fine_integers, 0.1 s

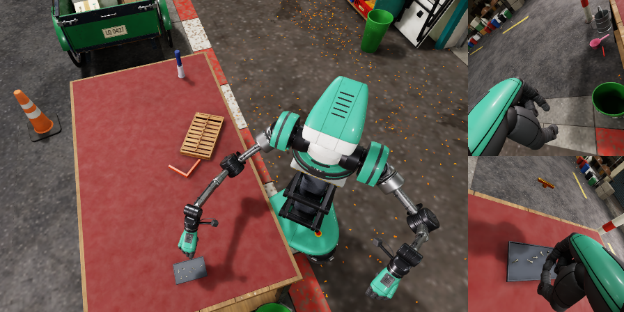R 686 -366 94, 3 0 -100, 97 22 3, 0, tips 17 38 106, 19 51 108, 7 43 71, -10 40 64, -21 39 57. L 544 352 259, 0 -1 -100, -96 26 0, 14, tips 15 -26 124, 15 -67 126, 6 -43 75, -10 -40 66, -21 -39 59. Base. Camera 1026 44 1579, -50 -27 -83, -45 89 -2
68573,-36569,9352,19435,24414,358,0,1747,3839,10625,1911,5142,10802,657,4346,7139,-1011,4011,6351,-2134,3899,5701,54403,35176,25941,19020,-24901,107,1423,1529,-2598,12385,1525,-6705,12564,649,-4336,7452,-991,-3992,6613,-2103,-3877,5922,0,0,0

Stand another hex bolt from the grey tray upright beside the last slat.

68357,-36711,9483,19430,24399,419,0,1748,3867,10575,1993,5003,10674,672,4339,7200,-1012,4015,6344,-2124,3900,5689,54154,35028,26133,19047,-24930,117,1423,1539,-2578,12388,1555,-6685,12500,647,-4330,7454,-994,-3999,6563,-2091,-3873,5921,-2849,-2026,0
